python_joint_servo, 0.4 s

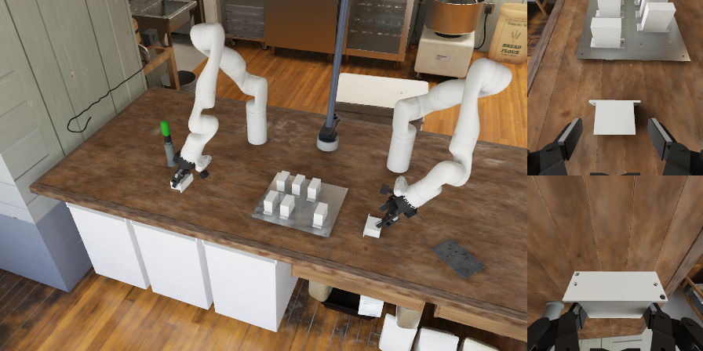R joints -11 41 -15 102 51 48 49, 537 -472 82, 5 -43 -90, 100 -2 6, 65. L joints -42 49 -30 104 -18 46 122, 480 318 75, 0 -60 -80, -100 0 0, 85. Camera 1689 368 1190, -72 -30 -62, -36 93 -3
right.servo_j([-0.193, 0.722, -0.262, 1.776, 0.897, 0.837, 0.854])
right.gripper.move(0.065)
left.servo_j([-0.739, 0.849, -0.532, 1.814, -0.306, 0.803, 2.135])
left.gripper.move(0.085)

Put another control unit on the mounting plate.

right.servo_j([-0.084, 0.821, -0.216, 1.764, 0.948, 0.879, 0.761])
right.gripper.move(0.056)
left.servo_j([-0.740, 0.850, -0.532, 1.814, -0.306, 0.803, 2.135])
